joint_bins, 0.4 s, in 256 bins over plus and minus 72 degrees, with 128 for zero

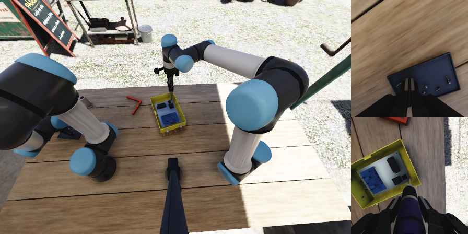R joints 29 18 90 107 90 -52, 523 -12 210, 0 0 -100, 99 -15 0, 44. L joints -71 -5 146 142 91 79, 287 667 40, -2 1 -100, 50 86 0, 2. Camera -94 -4 847, 50 -3 -87, -6 -100 0

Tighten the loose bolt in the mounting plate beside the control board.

128 128 128 128 128 128 104 128 128 128 128 128 128 0
